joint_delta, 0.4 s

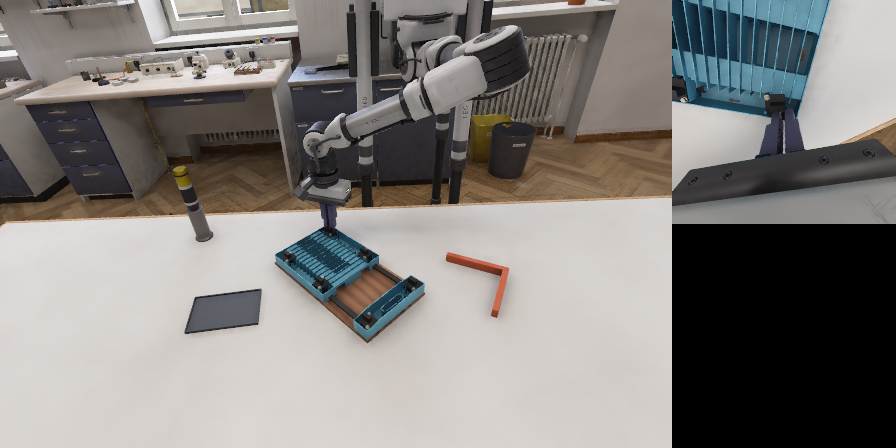R joints -17 102 111 125 91 66 -84, 531 -253 48, -1 0 -100, -37 -93 0, 5. Torso joints 636. Base. Camera 1264 -155 573, -81 -9 -58, -5 100 -8

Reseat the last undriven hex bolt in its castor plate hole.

R499505492502492504501495 B500500500
